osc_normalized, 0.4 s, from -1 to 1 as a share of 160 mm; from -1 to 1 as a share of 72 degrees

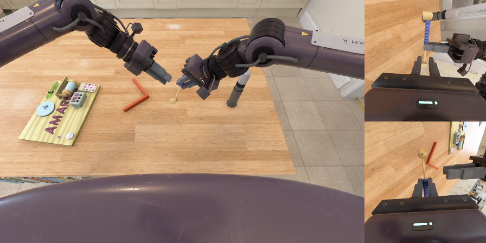R 496 -1 193, 29 60 -75, 18 73 65, 14. L 486 54 227, -18 -73 -66, -29 -60 74, 18. Base. Head 0 62. Camera 120 1 628, 47 0 -89, 0 -100 0

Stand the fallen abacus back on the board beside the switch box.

[0.000, 0.000, 0.000, 0.000, 0.000, 0.000, 0.99, 0.002, 0.005, 0.003, 0.000, 0.000, 0.000, 0.66, 0.000, 0.000, 0.000, 0.000, 0.000]
